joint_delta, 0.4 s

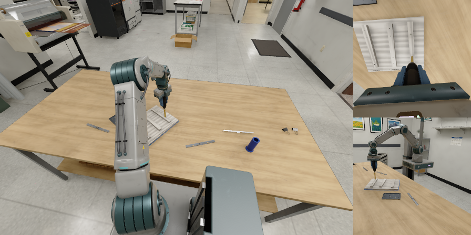R joints 71 49 -19 76 17 58 118, 144 -614 171, 1 0 -100, -51 -86 0, 29. Torso joints 534. Base. Head -80 47. Camera -63 71 785, 12 -67 -73, -98 -17 0

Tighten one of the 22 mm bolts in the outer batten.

R509497516503489493507490 T499 B500500500
